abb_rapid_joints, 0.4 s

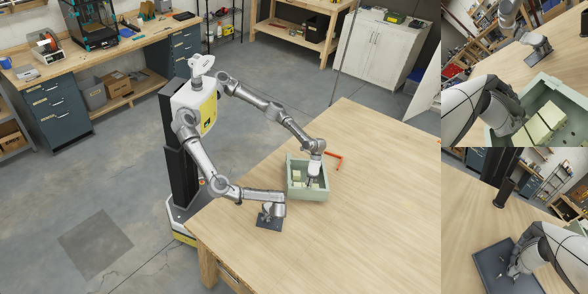R joints 51 40 -57 63 103 -85 -106, 615 -268 5, 0 0 -100, -62 78 0, 0, tips 19 43 121, 20 59 122, 7 47 77, -11 44 69. L joints 70 15 -56 45 88 -62 -49, 783 1 128, 3 7 -100, -17 98 7, 22, tips 15 -31 133, 26 -69 134, 7 -69 134, -11 -46 61. Torso joints 773. Base. Camera 844 -1338 1554, -32 66 -68, 91 42 -1
T_ROB_R: MoveAbsJ [50.8,39.9,-57.5,62.5,103.5,-84.9,-106.1], vmax, fine, tool0;
T_ROB_R: g_MoveTo 0.0;
T_ROB_R: Set_thumb [18.5,43.0,120.8];
T_ROB_R: Set_index [19.8,59.2,121.6];
T_ROB_R: Set_middle [7.2,46.9,76.7];
T_ROB_R: Set_ring [-11.1,43.5,68.5];
T_ROB_L: MoveAbsJ [70.4,15.2,-56.1,44.6,87.5,-61.6,-49.1], vmax, fine, tool0;
T_ROB_L: g_MoveTo 21.6;
T_ROB_L: Set_thumb [15.4,-30.9,133.0];
T_ROB_L: Set_index [26.5,-68.7,134.3];
T_ROB_L: Set_middle [6.8,-68.8,133.7];
T_ROB_L: Set_ring [-11.2,-46.4,60.6];
Set_torso [773.2];
Set_base [0.0,0.0,0.0];

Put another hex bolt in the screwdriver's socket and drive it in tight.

T_ROB_R: MoveAbsJ [50.8,39.8,-57.5,62.3,103.4,-84.9,-106.2], vmax, fine, tool0;
T_ROB_R: Set_thumb [18.7,45.6,120.6];
T_ROB_R: Set_index [19.6,56.1,121.5];
T_ROB_R: Set_middle [7.2,47.0,71.5];
T_ROB_R: Set_ring [-11.1,44.5,63.7];
T_ROB_L: MoveAbsJ [70.3,14.8,-56.1,43.6,87.5,-61.4,-49.7], vmax, fine, tool0;
T_ROB_L: g_MoveTo 7.0;
T_ROB_L: Set_thumb [8.4,-66.0,118.0];
T_ROB_L: Set_index [23.5,-53.3,129.0];
T_ROB_L: Set_middle [6.4,-54.7,126.8];
T_ROB_L: Set_ring [-10.9,-45.6,60.6];
Set_base [0.1,-0.1,0.0];
